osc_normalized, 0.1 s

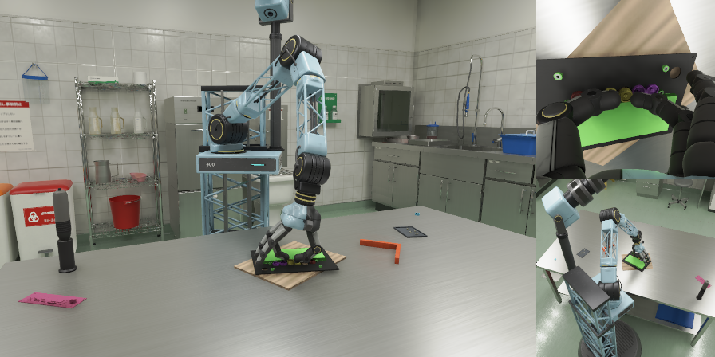R 655 300 24, 4 -21 -98, 16 -96 21, 12, tips 0 -19 158, 30 94 176, 0 17 161, -30 95 176. Base. Camera 1651 323 444, -98 -9 -17, -9 100 0

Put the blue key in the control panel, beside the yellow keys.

[0.000, 0.000, 0.000, 0.000, 0.000, 0.000, 1.00, 0.000, -0.015, 0.007, 0.000, 0.000, 0.000, 0.000, 0.026, 0.010, 0.000, 0.000, 0.000, 0.000, 0.000, 0.000]
